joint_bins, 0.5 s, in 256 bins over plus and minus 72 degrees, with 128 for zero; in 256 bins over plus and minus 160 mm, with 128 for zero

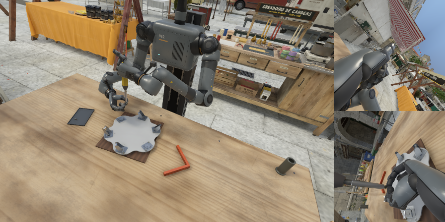R joints -6 13 -3 112 87 -66 43, 480 -64 135, -21 97 11, 89 24 -40, 0, tips 18 40 107, 24 53 109, 6 44 69, -13 42 61. L joints 26 18 -21 113 109 -57 36, 435 -110 369, -69 -71 12, -72 68 -12, 0, tips 69 -94 79, 24 -35 67, 6 -34 66, -12 -31 62. Torso joints 638. Camera 1036 405 690, -72 -30 -63, -46 88 11

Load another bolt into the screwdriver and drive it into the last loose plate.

128 128 128 129 129 127 128 0 128 128 128 128 128 128 128 128 128 128 128 128 128 128 128 128 128 128 128 0 128 128 128 128 128 128 128 128 128 128 128 128 128
